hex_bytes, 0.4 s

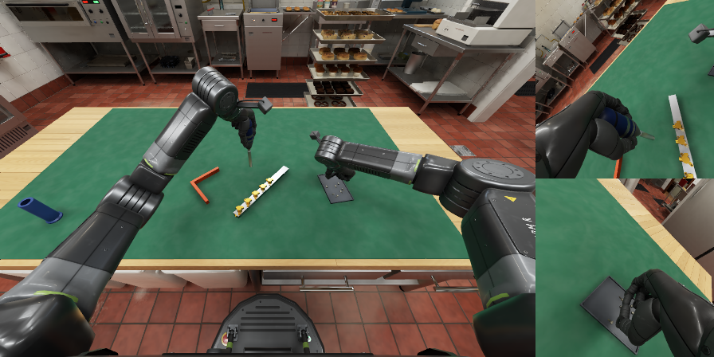R 259 537 463, -5 100 7, 93 2 38, 0, tips 18 39 103, 20 50 103, 6 43 71, -10 40 63, -21 39 57. L -66 358 473, 0 100 0, -26 0 -97, 25, tips 17 -26 124, 24 -66 125, 7 -66 125, -10 -43 56, -22 -42 50. Base. Head 0 46. Camera 590, 0 76 65, 100 0 0

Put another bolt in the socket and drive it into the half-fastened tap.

7859518E96BA721A37FC27F27B382E7ED86783B8018008238017FF81F7FF80181C7FB7FE802800800800E588008008007FA8107F6800800800800800800800800800800800800800800
